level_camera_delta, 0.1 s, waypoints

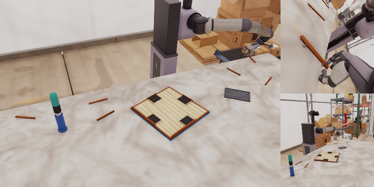R 823 919 1644, -1 100 2, -100 -1 -6, 10, tips 14 23 90, 14 56 91, 6 36 62, -8 34 55. Base. Camera 914, 0 61 79, 100 0 0

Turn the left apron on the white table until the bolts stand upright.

R499502500500500500497t500502500i500497501m500500499r500500500 B500500500
